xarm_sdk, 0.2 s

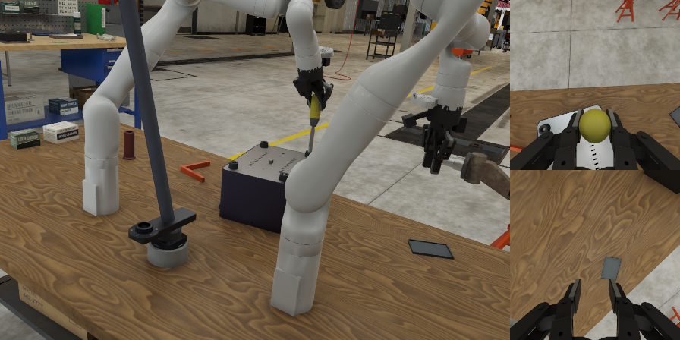R 422 -480 292, 0 0 -100, 79 62 0, 41. L 572 -67 341, 52 -3 -86, -5 -100 0, 34. Camera -730 -706 627, 79 51 -35, 57 -82 10
right.set_servo_cartesian([421.6, -479.9, 291.9, 179.9, 0.1, 128.0])
right.set_gripper_position(405)
left.set_servo_cartesian([571.9, -66.7, 340.5, 179.9, -31.1, -2.8])
left.set_gripper_position(334)

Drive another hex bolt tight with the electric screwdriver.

right.set_servo_cartesian([421.7, -479.9, 291.9, 179.9, 0.1, 128.0])
left.set_servo_cartesian([571.8, -64.7, 333.9, 180.6, -30.1, -3.2])
left.set_gripper_position(5)
